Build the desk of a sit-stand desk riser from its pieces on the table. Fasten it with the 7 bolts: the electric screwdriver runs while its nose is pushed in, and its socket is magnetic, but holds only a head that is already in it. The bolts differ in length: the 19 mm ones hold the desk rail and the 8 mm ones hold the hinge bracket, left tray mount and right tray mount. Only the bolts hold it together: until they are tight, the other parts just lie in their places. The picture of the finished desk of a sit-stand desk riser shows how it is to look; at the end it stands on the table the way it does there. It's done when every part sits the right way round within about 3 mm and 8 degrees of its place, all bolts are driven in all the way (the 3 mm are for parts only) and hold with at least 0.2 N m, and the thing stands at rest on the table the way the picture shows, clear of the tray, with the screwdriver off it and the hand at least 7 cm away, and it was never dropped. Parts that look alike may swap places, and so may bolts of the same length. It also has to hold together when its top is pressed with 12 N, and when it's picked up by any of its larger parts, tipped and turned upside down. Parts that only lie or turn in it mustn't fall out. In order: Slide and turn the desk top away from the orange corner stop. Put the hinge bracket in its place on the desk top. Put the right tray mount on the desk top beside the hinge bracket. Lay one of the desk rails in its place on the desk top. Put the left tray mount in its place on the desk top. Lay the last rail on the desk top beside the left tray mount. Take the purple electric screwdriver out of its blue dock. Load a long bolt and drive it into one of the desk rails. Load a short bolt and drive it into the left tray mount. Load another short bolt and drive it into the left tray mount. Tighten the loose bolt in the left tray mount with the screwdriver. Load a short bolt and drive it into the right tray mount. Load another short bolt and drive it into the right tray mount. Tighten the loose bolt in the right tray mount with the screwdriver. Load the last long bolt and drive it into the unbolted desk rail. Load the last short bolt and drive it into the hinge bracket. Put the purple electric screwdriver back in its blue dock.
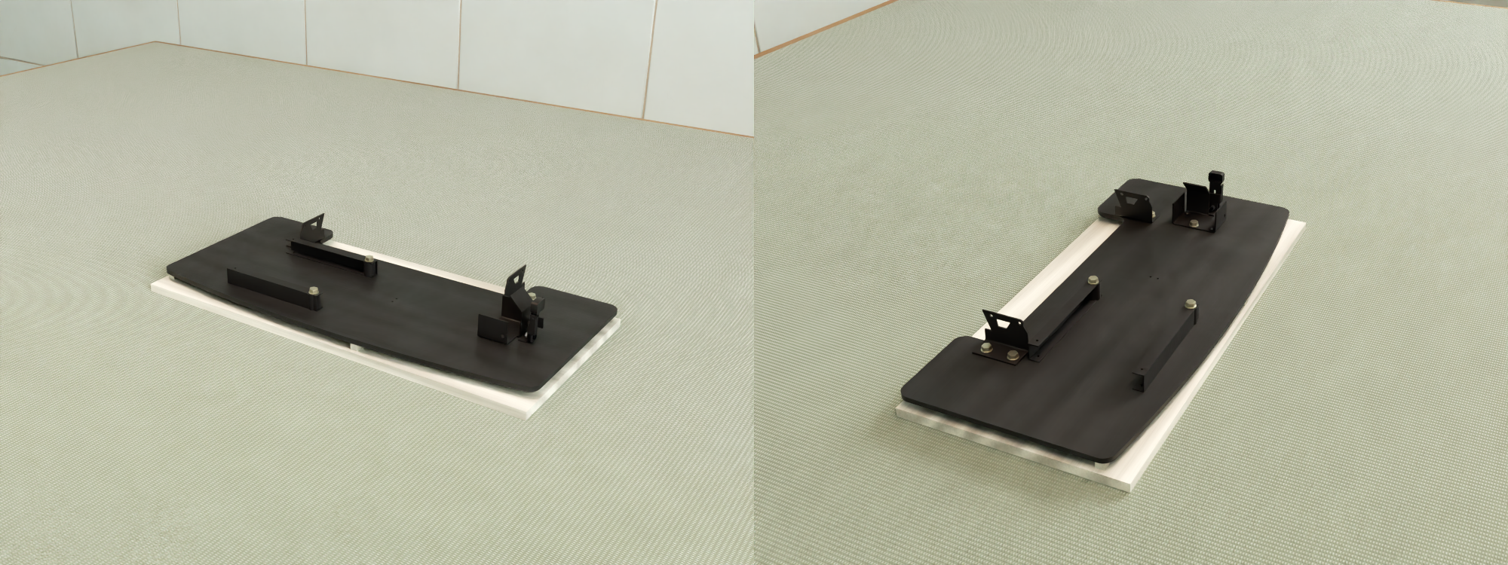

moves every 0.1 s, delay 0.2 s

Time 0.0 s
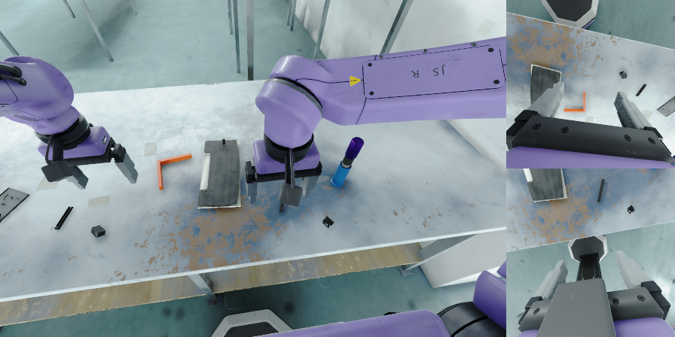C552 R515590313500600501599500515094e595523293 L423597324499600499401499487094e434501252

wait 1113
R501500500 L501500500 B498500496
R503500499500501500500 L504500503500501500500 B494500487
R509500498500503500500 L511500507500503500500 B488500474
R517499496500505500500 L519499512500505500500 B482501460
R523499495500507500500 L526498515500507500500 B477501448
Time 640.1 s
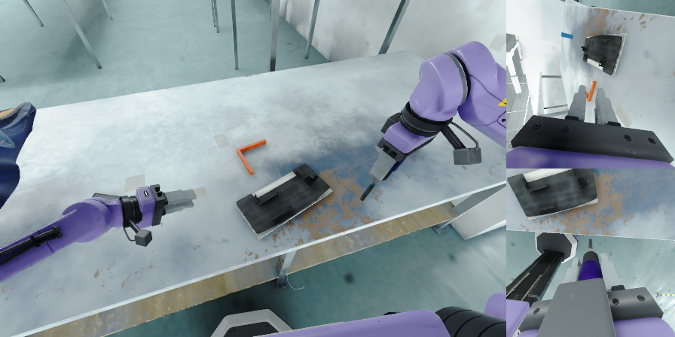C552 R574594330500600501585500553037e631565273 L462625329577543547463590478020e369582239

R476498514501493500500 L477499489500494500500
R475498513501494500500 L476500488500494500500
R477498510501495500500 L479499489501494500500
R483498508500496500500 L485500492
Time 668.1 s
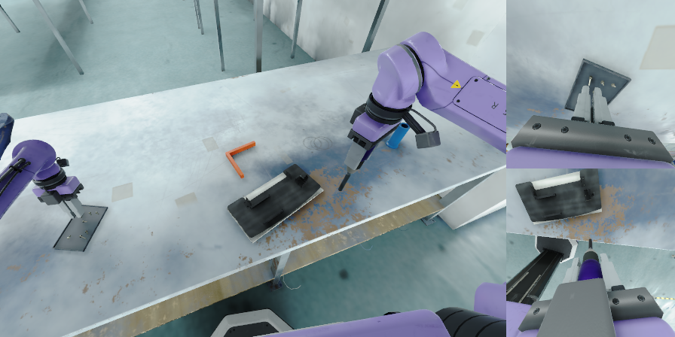C552 R562594338500600501579499562037e624561286 L365658335505597475599499513009e381591268

L497507501500499500500
L498507501
L499507501
L500508500
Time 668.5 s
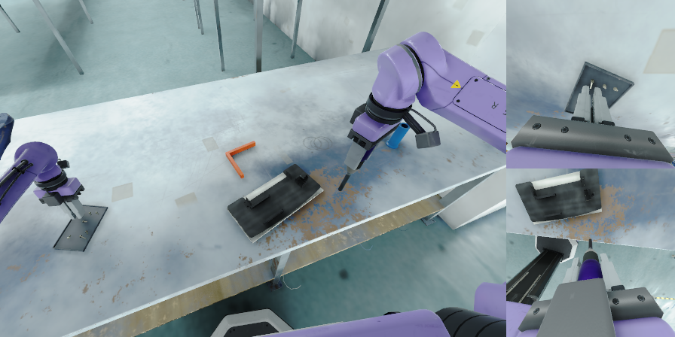C552 R562594338500600501579499562037e624561286 L364660335504597475599500514009e381591269

L500508500
L500508500
L499507500
hold
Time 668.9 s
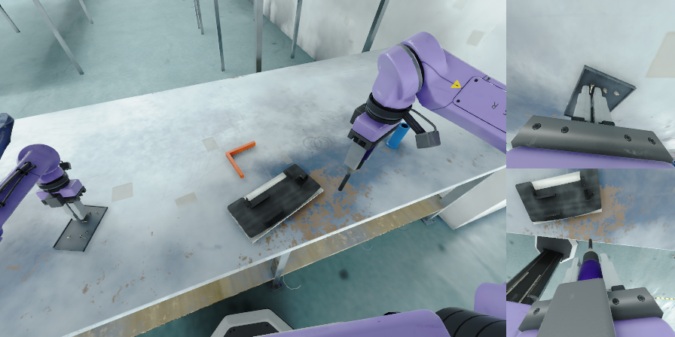C552 R562594338500600501579499562037e624561286 L364662335504597475599499514009e382592270

L500500500
hold
hold
hold
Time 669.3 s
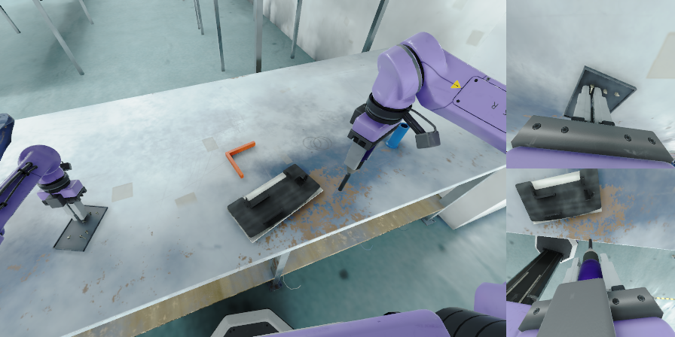C552 R561594338500600501579499562037e624561286 L363663335504597475599499515009e382592270

hold
hold
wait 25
L500500499500500500497
hold
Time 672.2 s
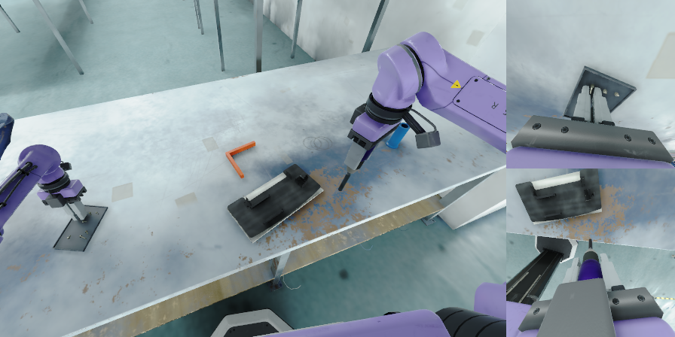C552 R562594338500600501579499562037e624561286 L364663335504597475599499514009e382592270

L499500499500500500497
hold
hold
L500500500500500500509
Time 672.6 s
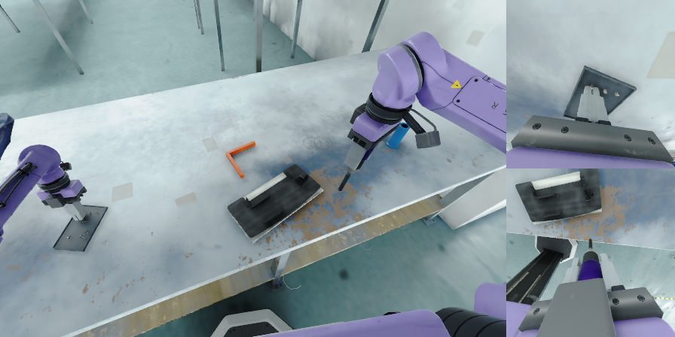C552 R562594338500600501579499562037e624561286 L364663335504597475599499514001e382592270

hold
hold
L500500500500500500509
hold
hold
